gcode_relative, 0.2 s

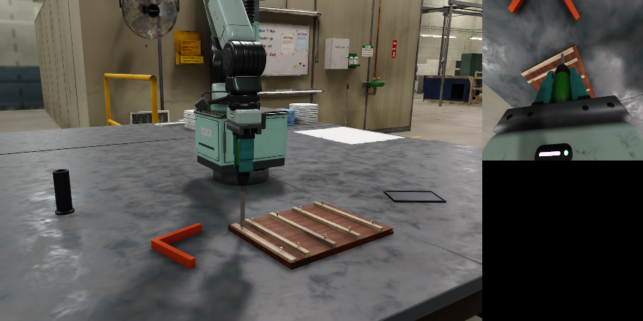R 438 -244 170, -1 0 -100, -98 21 1, 29. Camera 1164 -663 371, -85 48 -22, 50 87 0

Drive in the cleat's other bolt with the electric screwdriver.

G91 G1 X1.1 Y-0.1 Z3.3 A0.0 B0.0 C0.0 S0.3
